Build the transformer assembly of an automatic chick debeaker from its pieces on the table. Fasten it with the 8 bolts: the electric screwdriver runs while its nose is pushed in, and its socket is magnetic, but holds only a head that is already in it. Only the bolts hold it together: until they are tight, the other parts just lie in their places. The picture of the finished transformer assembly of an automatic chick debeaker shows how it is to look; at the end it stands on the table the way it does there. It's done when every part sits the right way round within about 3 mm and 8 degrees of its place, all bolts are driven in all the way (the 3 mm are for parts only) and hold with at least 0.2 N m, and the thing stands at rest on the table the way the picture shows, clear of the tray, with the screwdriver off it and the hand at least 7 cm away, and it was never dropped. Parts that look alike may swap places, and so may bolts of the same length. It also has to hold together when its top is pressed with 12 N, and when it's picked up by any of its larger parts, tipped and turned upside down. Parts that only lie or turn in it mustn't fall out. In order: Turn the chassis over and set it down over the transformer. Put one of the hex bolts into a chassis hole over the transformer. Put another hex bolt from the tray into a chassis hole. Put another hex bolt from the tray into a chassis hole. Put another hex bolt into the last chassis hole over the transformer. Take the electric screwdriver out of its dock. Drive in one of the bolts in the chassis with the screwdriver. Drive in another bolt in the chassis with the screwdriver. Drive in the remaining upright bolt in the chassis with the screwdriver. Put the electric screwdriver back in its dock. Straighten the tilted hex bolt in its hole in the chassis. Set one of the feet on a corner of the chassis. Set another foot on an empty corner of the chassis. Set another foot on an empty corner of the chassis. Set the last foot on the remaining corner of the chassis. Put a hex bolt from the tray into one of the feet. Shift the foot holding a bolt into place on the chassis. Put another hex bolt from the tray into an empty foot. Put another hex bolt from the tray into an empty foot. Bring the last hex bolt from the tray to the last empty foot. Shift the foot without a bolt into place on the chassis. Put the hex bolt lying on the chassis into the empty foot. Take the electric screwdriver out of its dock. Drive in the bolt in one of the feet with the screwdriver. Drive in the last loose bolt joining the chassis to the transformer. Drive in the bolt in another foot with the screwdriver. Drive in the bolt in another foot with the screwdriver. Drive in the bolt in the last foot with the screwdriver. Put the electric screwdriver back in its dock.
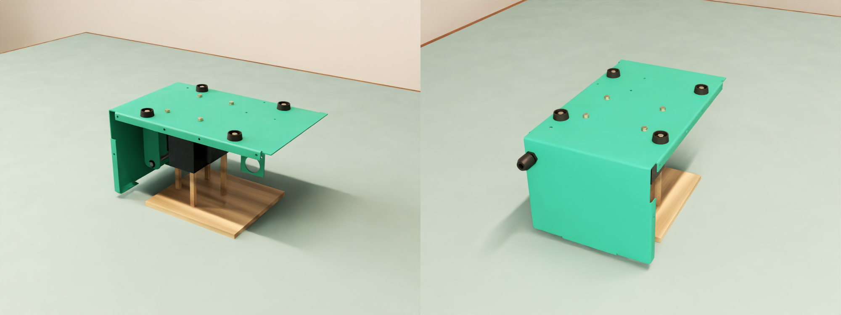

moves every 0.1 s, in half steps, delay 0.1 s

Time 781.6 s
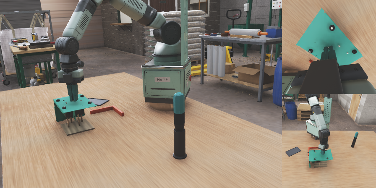C517 R424586524500600500400500508006e462472570

R502502497500466500500
R502506497500474500500
R501512498500484500500
R500516500500492500500
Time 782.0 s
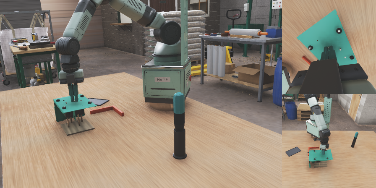C517 R425587523500600500402500482006e460474572

R500514500
hold
hold
hold
